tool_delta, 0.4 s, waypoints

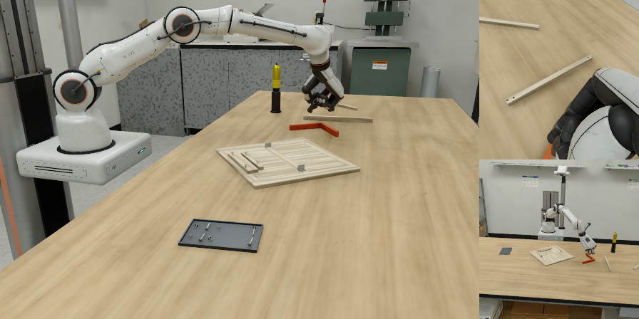R 257 332 1438, -38 87 31, 90 26 35, 0, tips 30 62 114, 25 66 176, 9 61 105, -14 57 94, -31 55 84. Base. Camera 1167, 0 34 94, 100 1 0

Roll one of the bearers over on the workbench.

R536559510470496461501t500500500i499501501m500500500r500500500 B500500500
